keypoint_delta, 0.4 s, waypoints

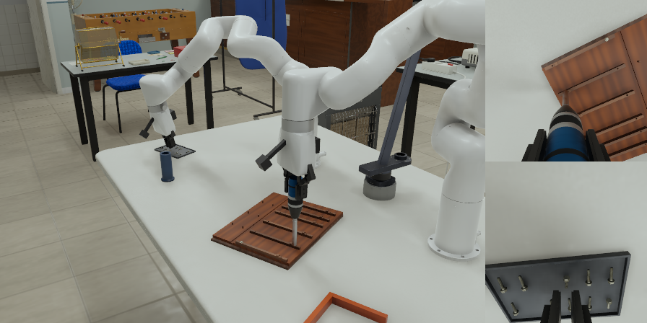R -312 643 1769, 18 97 16, -65 0 76, 10. L 116 498 1026, -1 100 0, -48 0 88, 37. Camera 688, -1 39 92, 100 3 0

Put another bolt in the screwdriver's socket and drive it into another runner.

R500500500 L501507500506500492497499509
